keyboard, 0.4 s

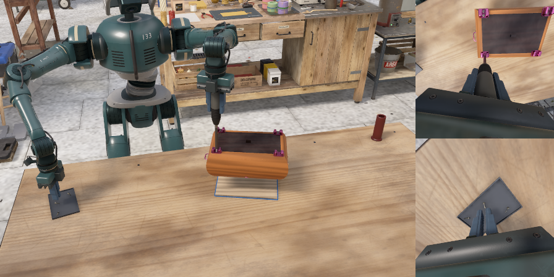R -574 949 1165, 0 100 0, 11 0 99, 7. L 11 629 1203, 0 100 0, 93 0 -37, 32. Base. Camera 994, -1 53 85, 100 3 0

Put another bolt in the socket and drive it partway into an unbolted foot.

L> f2 s1 x32
